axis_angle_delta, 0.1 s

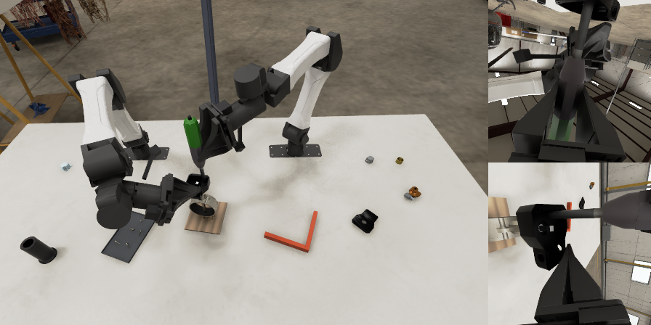R 376 -12 194, -12 88 -47, -7 46 88, 0. L 331 2 275, 56 -81 -18, 82 57 0, 30. Camera 752 130 717, -66 -3 -75, 0 100 -3

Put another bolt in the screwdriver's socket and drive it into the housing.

right position: 0.0 0.0 0.0; rotation: 0.19 0.96 -0.21 0.1
left rotation: 0.09 -0.36 -0.93 0.1; gripper: 2.0
